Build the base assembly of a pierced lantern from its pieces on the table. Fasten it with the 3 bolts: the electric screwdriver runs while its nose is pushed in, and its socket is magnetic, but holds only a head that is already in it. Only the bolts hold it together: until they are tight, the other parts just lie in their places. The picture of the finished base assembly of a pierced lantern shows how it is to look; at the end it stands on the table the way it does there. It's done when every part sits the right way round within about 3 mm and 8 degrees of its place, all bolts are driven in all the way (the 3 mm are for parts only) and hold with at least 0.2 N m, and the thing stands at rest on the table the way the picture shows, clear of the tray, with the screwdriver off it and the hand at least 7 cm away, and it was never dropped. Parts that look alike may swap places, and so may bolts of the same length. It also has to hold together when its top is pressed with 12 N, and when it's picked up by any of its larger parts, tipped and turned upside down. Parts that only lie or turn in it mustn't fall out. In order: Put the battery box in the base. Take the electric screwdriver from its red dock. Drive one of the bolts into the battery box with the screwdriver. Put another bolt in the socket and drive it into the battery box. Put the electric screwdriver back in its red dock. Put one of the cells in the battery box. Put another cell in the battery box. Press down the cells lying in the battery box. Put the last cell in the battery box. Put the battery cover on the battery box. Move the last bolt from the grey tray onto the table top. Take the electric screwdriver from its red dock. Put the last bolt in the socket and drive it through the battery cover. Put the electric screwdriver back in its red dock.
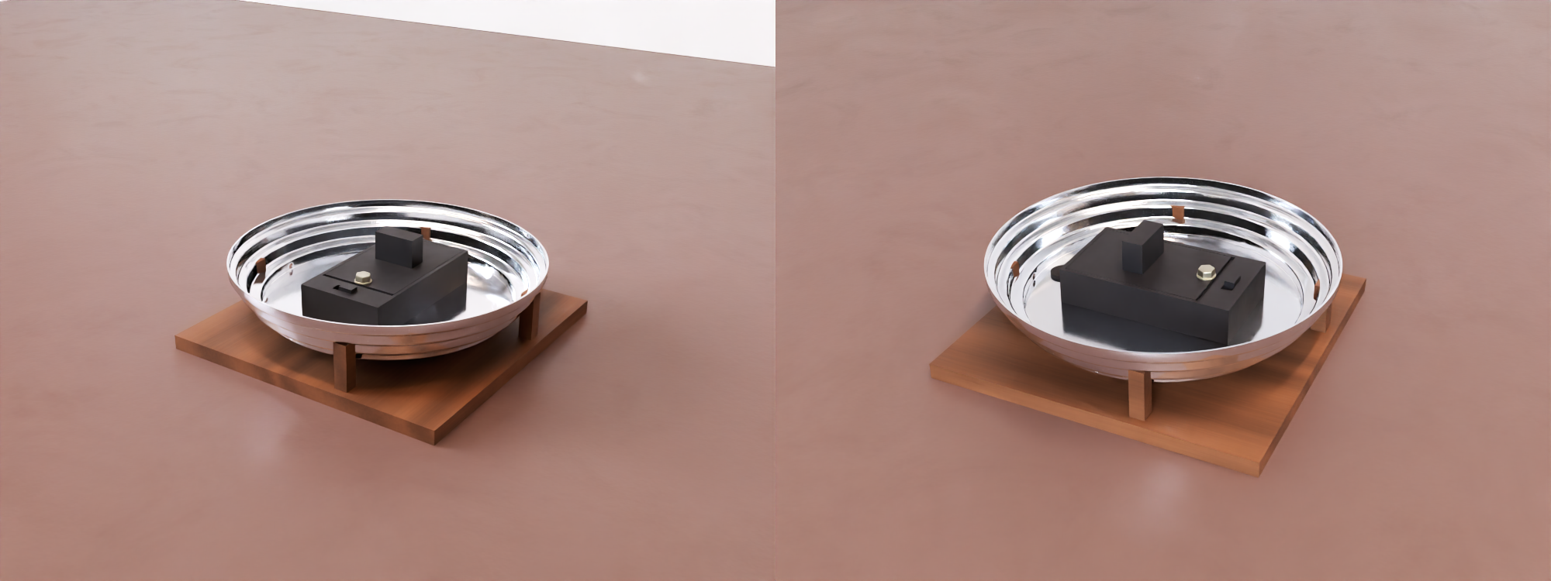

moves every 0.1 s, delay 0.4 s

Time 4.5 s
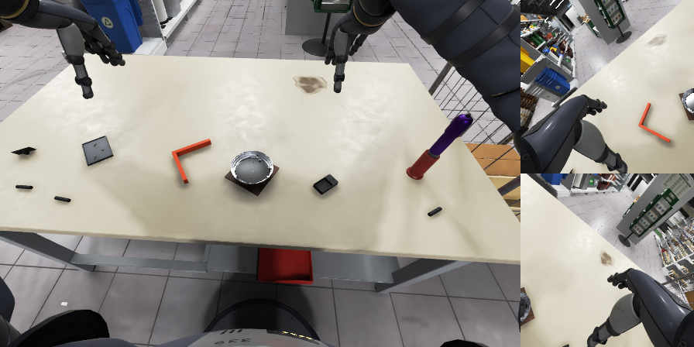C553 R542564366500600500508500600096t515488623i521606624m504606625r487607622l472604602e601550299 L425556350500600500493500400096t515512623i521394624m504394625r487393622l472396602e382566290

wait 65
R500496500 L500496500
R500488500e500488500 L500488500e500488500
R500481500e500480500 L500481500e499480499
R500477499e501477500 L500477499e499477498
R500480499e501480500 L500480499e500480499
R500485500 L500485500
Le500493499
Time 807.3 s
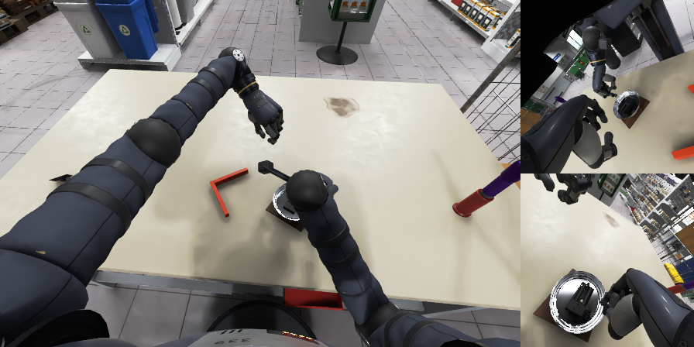C553 R533631323500600500559500581000t521544580i517548625m506543574r490540566l478539559e559631253 L507612362524597491442521579008t517470606i518436608m506457574r490460566l479461559e453572318

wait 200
R498502502
R494508508
R490514515
R488516518
R490514515
R496510506
R501507500
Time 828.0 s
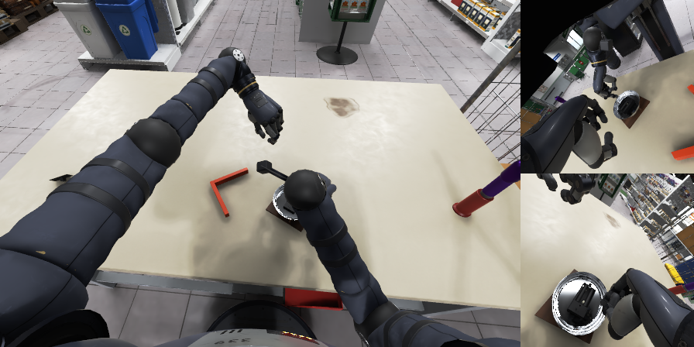C553 R532634326500600500559500581000t521544580i517548625m506543574r490540566l478539559e558631254 L507612362523597491442521579008t517470606i518436608m506457574r490460566l479461559e452572318

R502505498
R501504498
R501503499
hold
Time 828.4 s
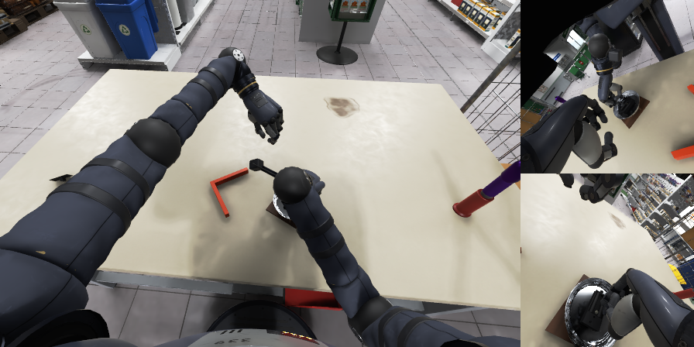C553 R529639330500600500559500581000t521544580i517548625m506543574r490540566l478539559e556631254 L507612362524597491442521579008t517470606i518436608m506457574r490460566l479461559e453572317

R501502500i499501500
R501503499
R501503499
R502504499i499503501
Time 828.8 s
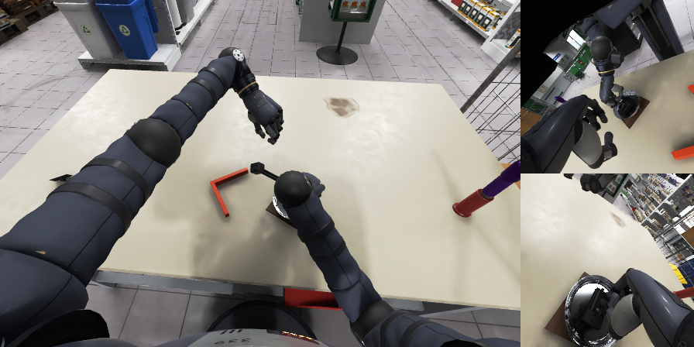C553 R529641330500600500559500581000t521544580i518548624m506543574r490540566l478539559e557631253 L507612362524597491442521579008t517470606i518436608m506457574r490460566l479461559e453572318

hold
R501503498
hold
R501503498i500501500
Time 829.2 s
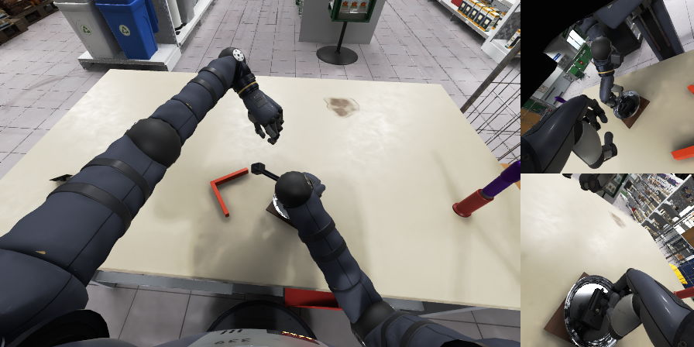C553 R529641330500600500559500581000t521544580i517547624m506543574r490540566l478539559e557631252 L507612362524597491442521579008t517470606i518436608m506457574r490460566l479461559e453572318

Ri499503501
R502503498i499504501
Ri500501500
R501502498i499504501
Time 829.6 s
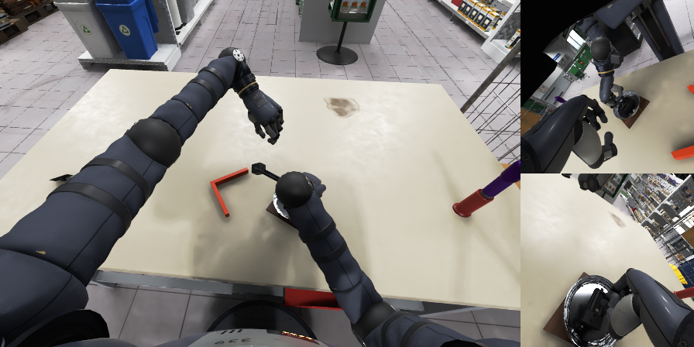C553 R530641330500600500559500581000t521544580i517547624m506543574r490540566l478539559e557631252 L507612362524597491442521579008t517470606i518436608m506457574r490460566l479461559e453572318

Ri500499500
Ri499504501
Ri500497499
Ri501496499
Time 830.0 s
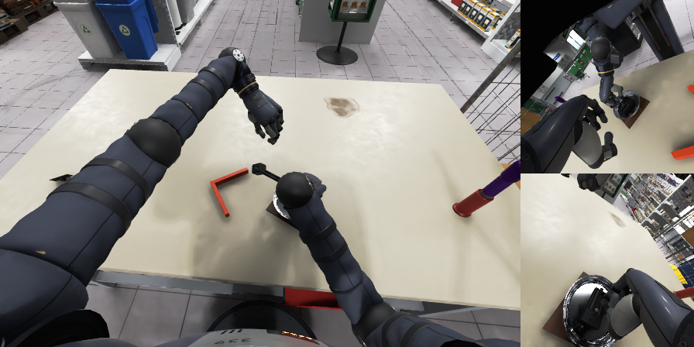C553 R530641330500600500559500581000t521544580i517547623m506543574r490540566l478539559e558631252 L507612362524597491442521579008t517470606i518436608m506457574r490460566l479461559e453572318

R501502499i500500501
R501501499i500498499
R501500499i501496498
R501498499i501497498
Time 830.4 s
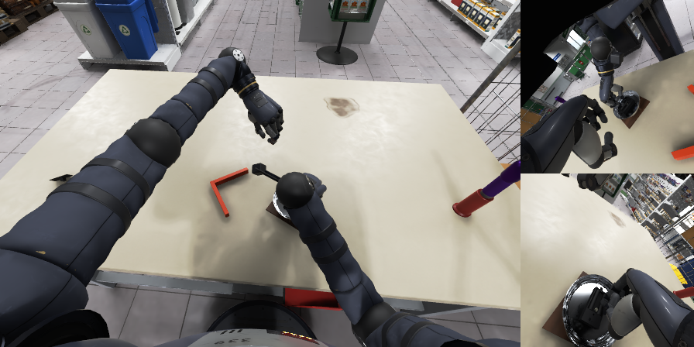C553 R530641329500600500559500581000t521544580i517547623m506543574r490540566l478539559e557631252 L507612362524597491442521579008t517470606i518436608m506457574r490460566l479461559e453572318

R500495499i500502501
R500492499i499505503
R502488495i498506503
R505485490
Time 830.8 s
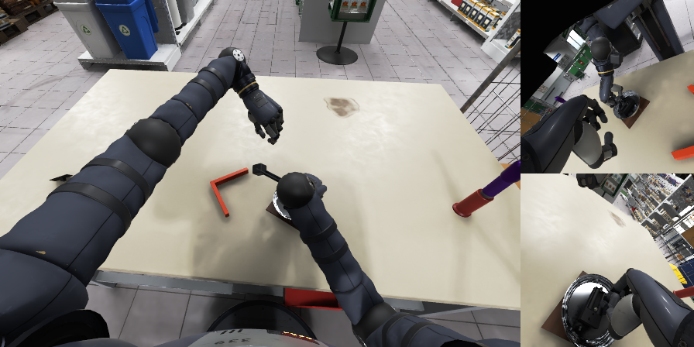C553 R530641329500600500559500581000t521544580i518542622m506543574r490540566l478539559e558631252 L507612362524597491442521579008t517470606i518436608m506457574r490460566l479461559e453572318

R507483486
R507484486
R504491491
hold
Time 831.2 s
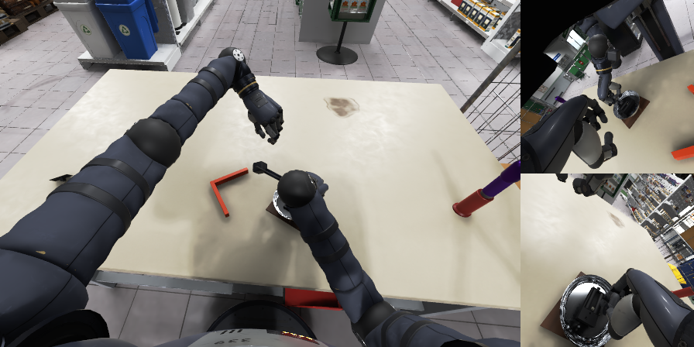C553 R531637327500600500559500581000t521544580i517548624m506543574r490540566l478539559e558631252 L507612362524597491442521579008t517470606i518436608m506457574r490460566l479461559e453572318

R500500500
hold
hold
hold
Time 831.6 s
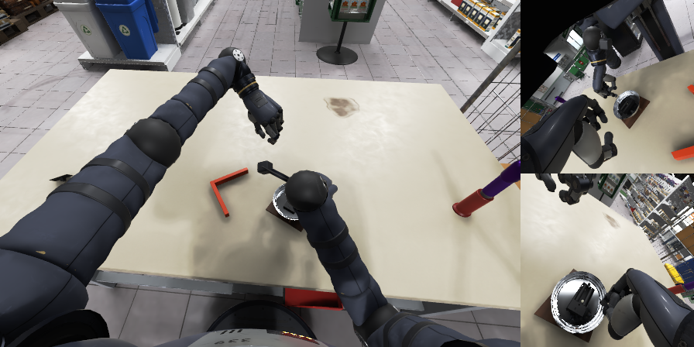C553 R533631323500600500559500581000t521544580i517548625m506543574r490540566l478539559e558631252 L507612362524597491442521579008t517470606i518436608m506457574r490460566l479461559e453572318

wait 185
R498502502
R495507507
R491511512
R488514516
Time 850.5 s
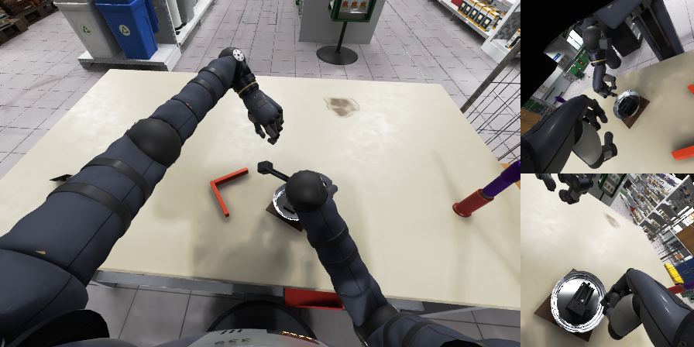C553 R533631323500600500559500581000t521544580i517548625m506543574r490540566l478539559e558631252 L507612362524597491442521579008t517470606i518436608m506457574r490460566l479461559e453572318

R489514515
R492512510e499498503
R495508506
R498505503
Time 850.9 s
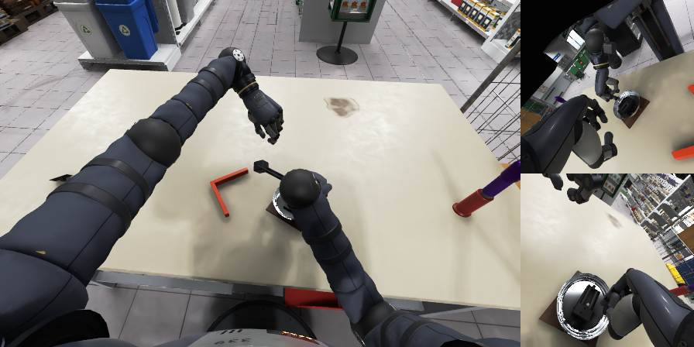C553 R530636328500600499559500581000t521544580i517548625m506543574r490540566l478539559e556631253 L507612362523597491442521579008t517470606i518436608m506457574r490460566l479461559e453572318

R499503501
R499502500
R499502500
R499502500
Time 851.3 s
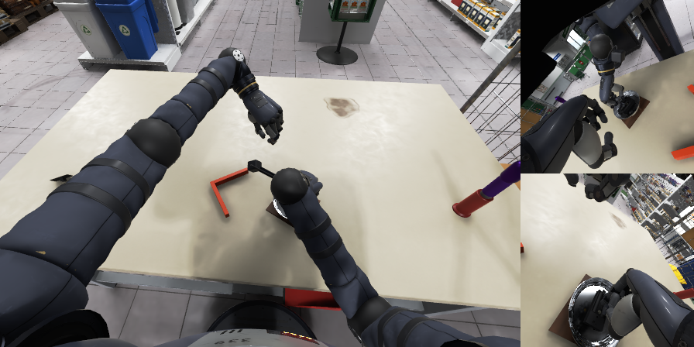C553 R527640331500600500559500581000t521544580i517548625m506543574r490540566l478539559e555631254 L507613362523597491442521579008t517470606i518436608m506457574r490460566l479461559e453572318

R499503500
hold
hold
R500504500
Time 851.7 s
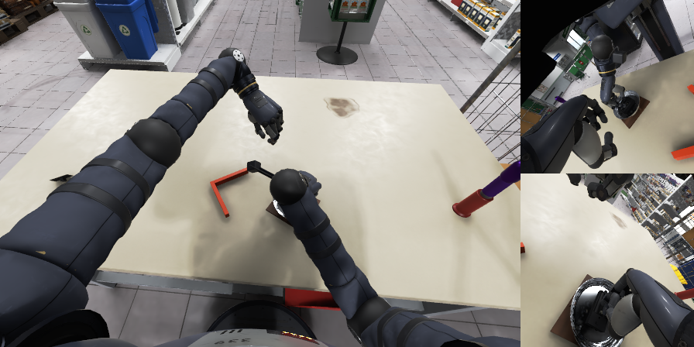C553 R527641331500600500559500581000t521544580i517548625m506543574r490540566l478539559e555631254 L507613362523597491442521579008t517470606i518436608m506457574r490460566l479461559e453572318

R499504501
hold
R499503500
R498503500i500502501
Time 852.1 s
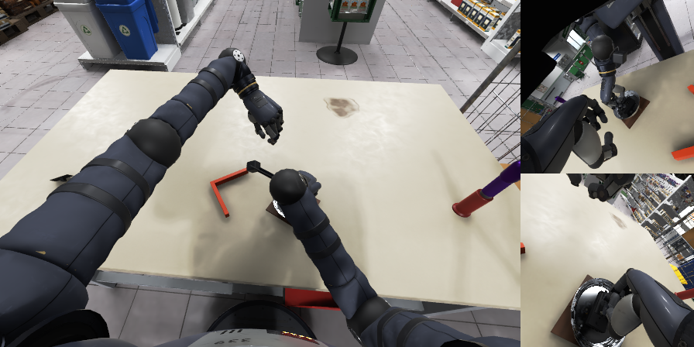C553 R527641332500600500559500581000t521544580i517547624m506543574r490540566l478539559e555631254 L507613362524597491442521579008t517470606i518436608m506457574r490460566l479461559e453572318

hold
R499503500
hold
hold
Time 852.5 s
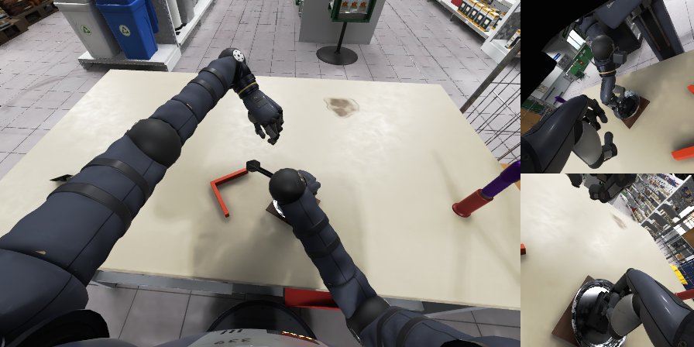C553 R526641332500600500559500581000t521544580i517547624m506543574r490540566l478539559e555631255 L507613362524597491442521579008t517470606i518436608m506457574r490460566l479461559e453572318

Ri499502501
R500502500
R500501500i499503501
R501500500i499502501
R501499500
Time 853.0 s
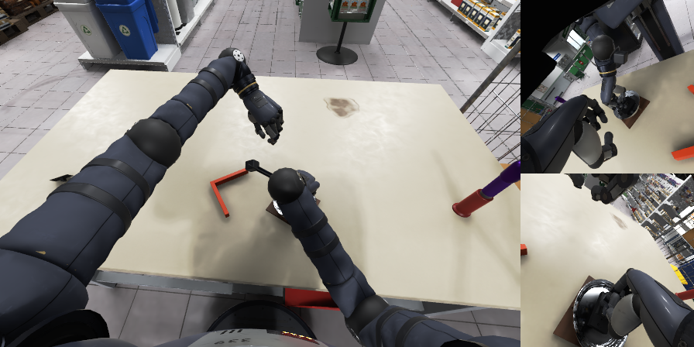C553 R526641332500600500559500581000t521544580i517547624m506543574r490540566l478539559e554631255 L507613362524597491442521579008t517470606i518436608m506457574r490460566l479461559e453572318

R501498500
R502495498i499500500
R505491494i500499500
R508488490
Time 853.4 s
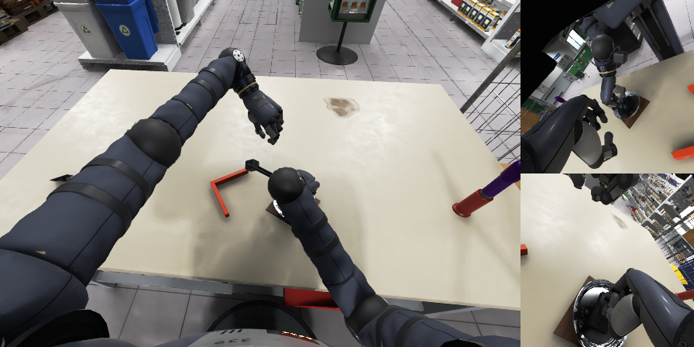C553 R526641332500600500559500581000t521544580i517548625m506543574r490540566l478539559e554630255 L507613362524597491442521579008t517470606i518436608m506457574r490460566l479461559e453572318

R511486486
R512485484i500499500
R512487484
R510491489
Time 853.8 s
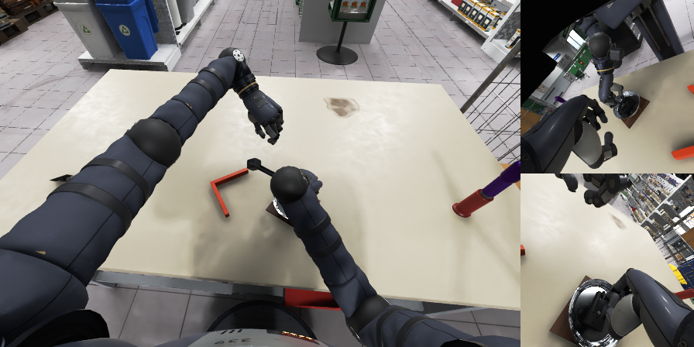C553 R528637330500600500559500581000t521544580i517549625m506543574r490540566l478539559e555631255 L507613362524597491442521579008t517470606i518436608m506457574r490460566l479461559e453572318

hold
R501499499
hold
hold
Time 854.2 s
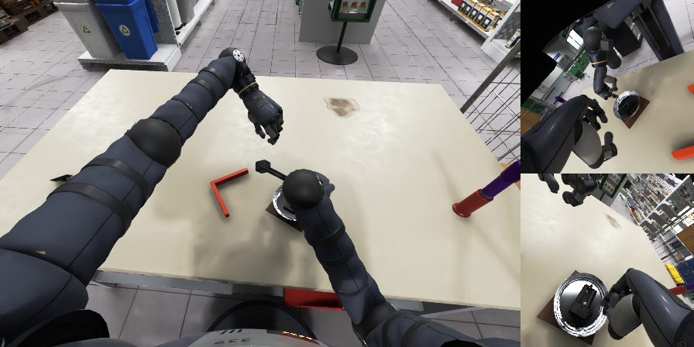C553 R533632324500600500559500581000t521544580i517547624m506543574r490540566l478539559e558631252 L507613362524597491442521579008t517470606i518436608m506457574r490460566l479461559e453572318

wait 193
R500499501500499501500
R501495505501498502500
R504489511503497504500
R509482519505494508500
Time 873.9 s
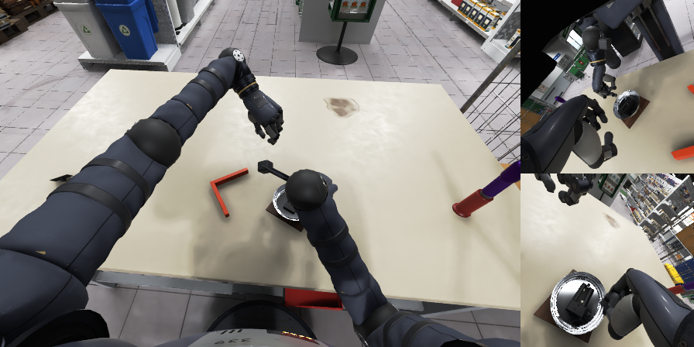C553 R533631323500600500559500581000t521544580i517547624m506543574r490540566l478539559e558631252 L507613362524597491442521579008t517470606i518436608m506457574r490460566l479461559e453572318

R514480523506491512500e516497509
R520485521508489515500e533497502
R524493513509488518500e548498487
R525504496509487519500e549501461
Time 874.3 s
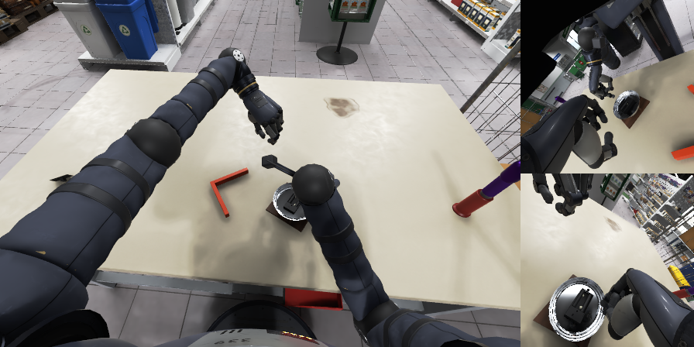C553 R535627328493600504554501584000t521544580i517547624m506543574r490540566l478539559e560630255 L507613362524597491442521579008t517470606i518436608m506457574r490460566l479461559e453572318

R522514479510487519500
R516522465510487519500
R510526459510488518500
R508525461509489516500
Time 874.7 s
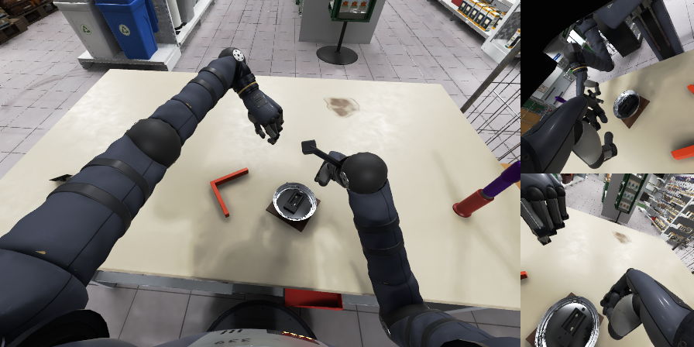C553 R542623334471595511540501592000t521544580i517547624m506543574r490540566l478539559e572629254 L507612362524597491442521579008t517470606i518436608m506457574r490460566l479461559e453572317

R507522467507491514500
R504517477505494510500
R501511486503496506500
R500506493
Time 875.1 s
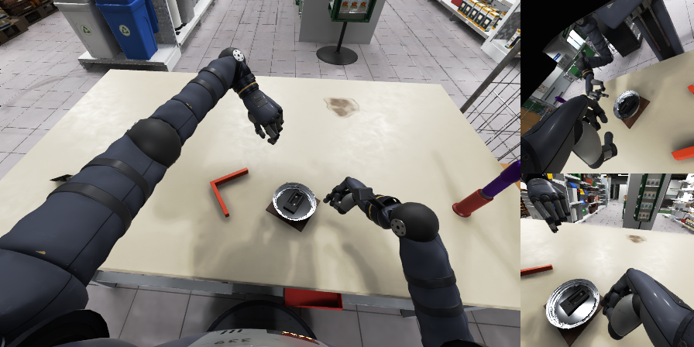C553 R547632320444582516522496597000t521544580i517547624m506543574r490540566l478539559e585629222 L507612362524597491442521579008t517470606i518436608m506457574r490460566l479461559e453572318

R500502498
hold
hold
hold
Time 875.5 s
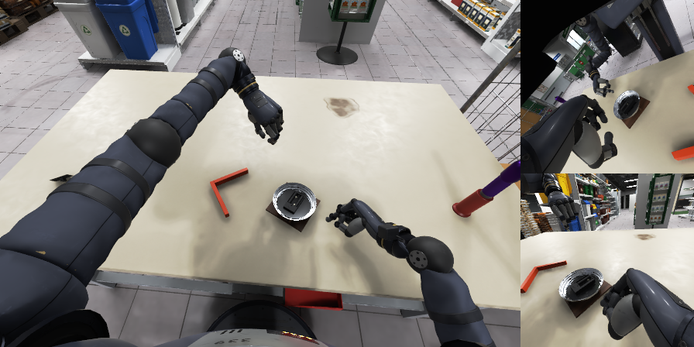C553 R548638311433573516514492599000t521544580i517547624m506543574r490540566l478539559e591622202 L507612362524597491442521579008t517470606i518436608m506457574r490460566l479461559e453572318

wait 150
L499499499
L496497498499498502500
L492496498497496504500t500501500
L488494498495493506500e486499501
L484493497493489509500
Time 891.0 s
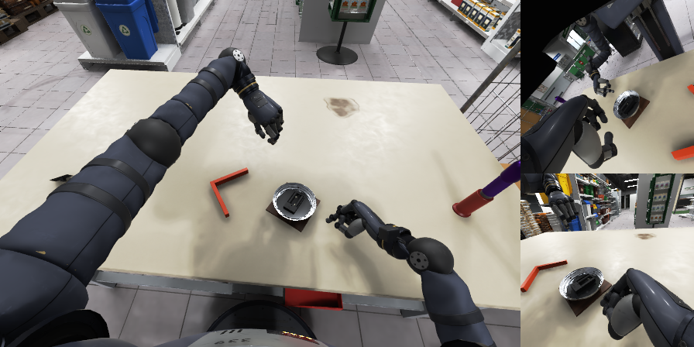C553 R548638311433573516514492599000t521544580i517547624m506543574r490540566l478539559e591622202 L507612362523597491442521579008t517470606i518436608m506457574r490460566l479461559e452572318

L479492495490485513500e474496501
L475494493488482516500
L472496493487479517500e471495499
Re500499499 L472500493486478518500
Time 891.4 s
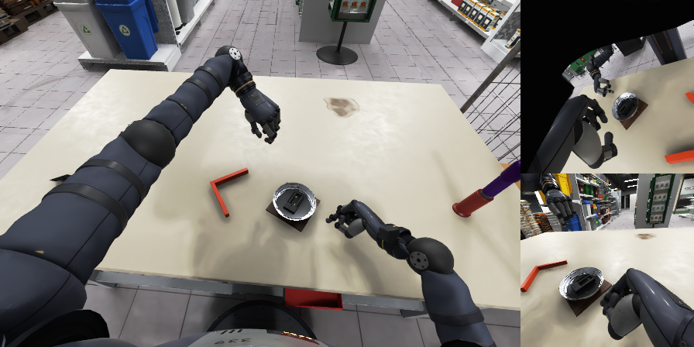C553 R548638311433573516514492599000t521544580i517547624m506543574r490540566l478539559e591622202 L502610361517598488434521573009t517470606i518436608m506457574r490460566l479461559e446573318

L471502494485478518500e476498497
L471504495485478518500
L472502495486477518500
L472504494486477519500
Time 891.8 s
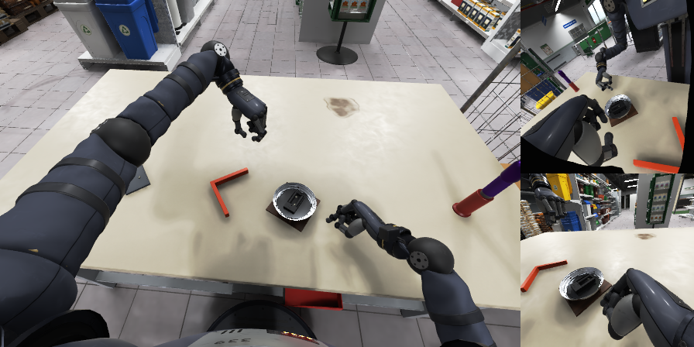C553 R548639311433573516514492599000t521544580i517547624m506543574r490540566l478539559e591622202 L490609358499596472413513548009t517471606i518436608m506457574r490460566l479461559e434572317

L471504495486477518500
L471504495487477518500
L470503494487477518500
L469503494487477518500
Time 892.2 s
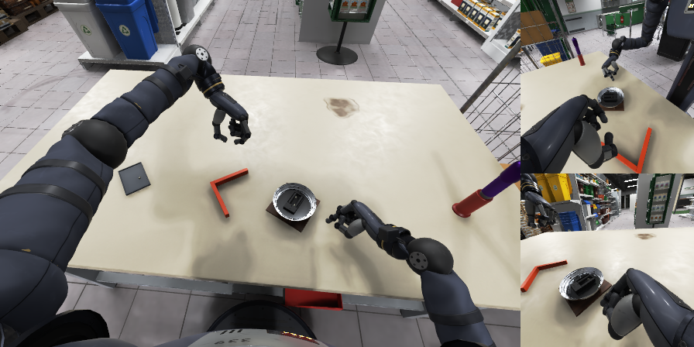C553 R548638311433573516514492599000t521544580i517547624m506543574r490540566l478539559e591622202 L479609355488587452402496519009t517471606i518436608m506457574r490460566l479461559e426572316

L468505494487477518500
L468506494487477518500e477496491
L468506494487477517500
L469505494488476517500
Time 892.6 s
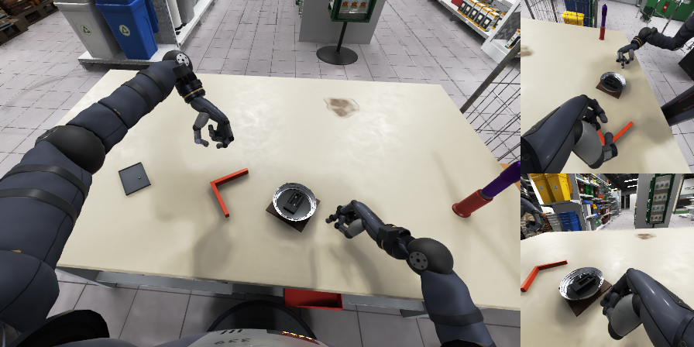C553 R548638311433573516514492599000t521544580i517547624m506543574r490540566l478539559e591622202 L464611351487569429407466484009t517471606i518436608m506457574r490460566l479461559e414572312

L469504494488476518500
L469504493488476518500
L469504493488476517500
L469503493488476517500
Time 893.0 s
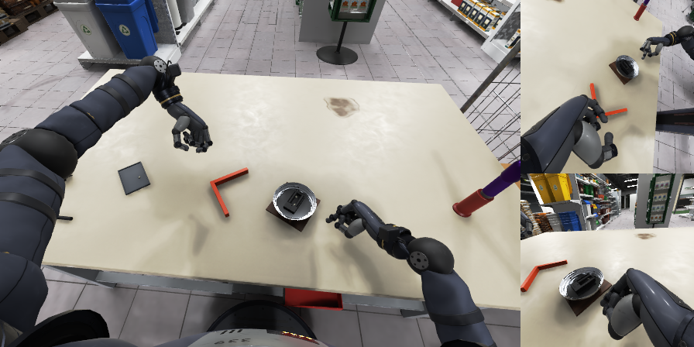C553 R548638311433573516514492599000t521544580i517547624m506543574r490540566l478539559e591622202 L453612349496554416426442466009t517471606i518436608m506457574r490460566l479461559e407571309

L468503493489476518500
L468504493489476518500
L469506493489476517500e484493487
L469507492489476517500
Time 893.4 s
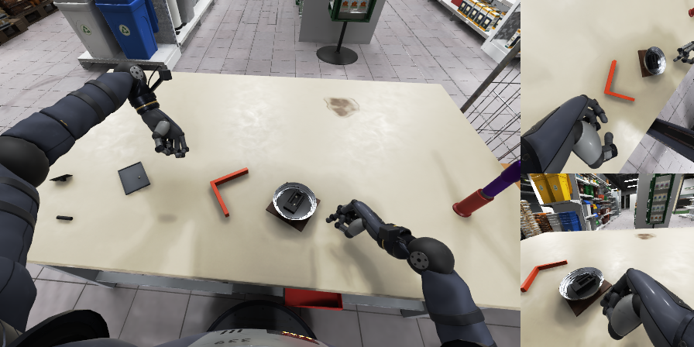C553 R548638311433573516514492599000t521544580i517547624m506543574r490540566l478539559e591622202 L440613345517539410460419457009t517471606i518436608m506457574r490460566l479461559e397570304

L469506491489476518500
L469505490489476518500
L469505490490476518500
L468505489490476518500
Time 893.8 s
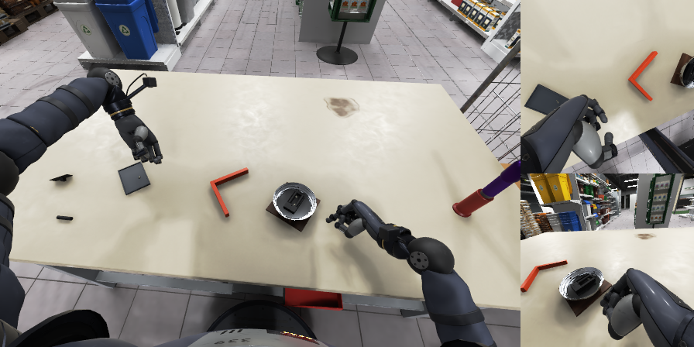C553 R548638311433573516514492599000t521544580i517547624m506543574r490540566l478539559e591622202 L425615342543531415503406466009t517471606i518436608m506457574r490460566l479461559e388567296

L468505489490476518500
L469505489490475518500
L471505491491475519500
L472506492491476519500
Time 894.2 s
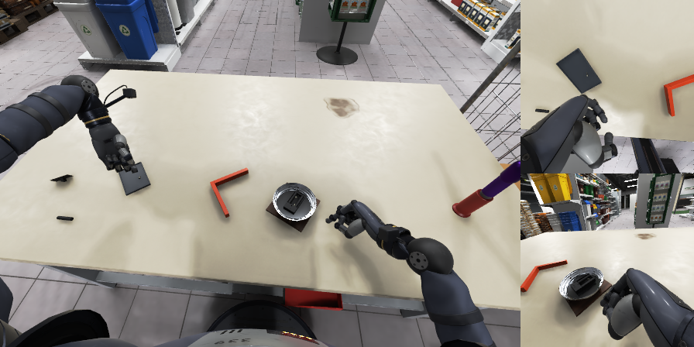C553 R548638311433573516514492599000t521544580i517547624m506543574r490540566l478539559e591622202 L412618339563534430537408489009t517471606i518436608m506457574r490460566l479461559e381566290

L472506491491476518500
L472506490491476518500
L472505489491476519500e493493491
L472505488491476519500
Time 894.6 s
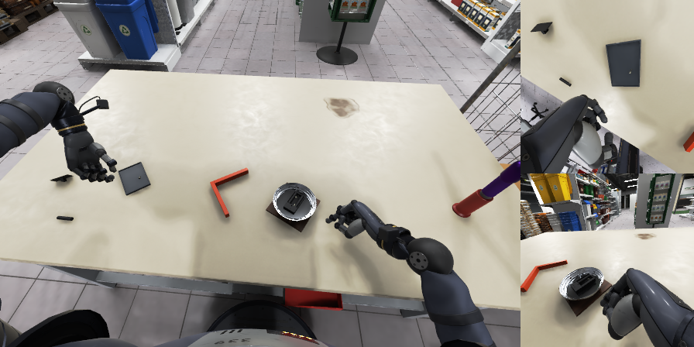C553 R548638311433573516514492599000t521544580i517547624m506543574r490540566l478539559e591622202 L401620336574543449558420516009t517471606i518436608m506457574r490460566l479461559e377564285

L473506489492476519500
L474507490492476519500
L474508491492476519500
L473508492492476520500
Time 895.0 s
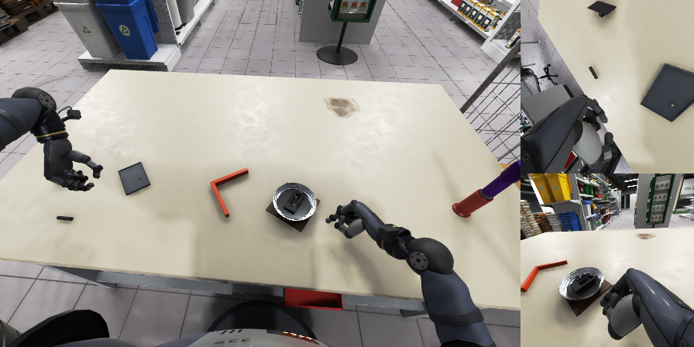C553 R548638311433573516514492599000t521544580i517547624m506543574r490540566l478539559e591622202 L387623332574561472565445553009t517471606i518436608m506457574r490460566l479461559e374561279

L474508493492476520500
L476509494492476520500
L477512495493478519500
L478513496494481517500
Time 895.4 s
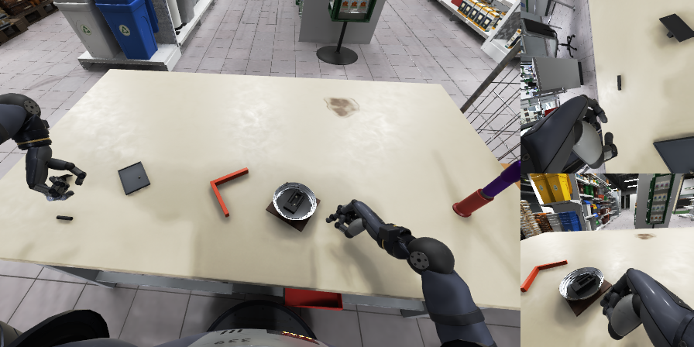C553 R548638311433573516514492599000t521544580i517547624m506543574r490540566l478539559e591622202 L374627328560579489553471580009t517471606i518436608m506457574r490460566l479461559e372561277

L482512496495484514500
L486510497496488510500
L491508498498493507500
L495506500499496504500
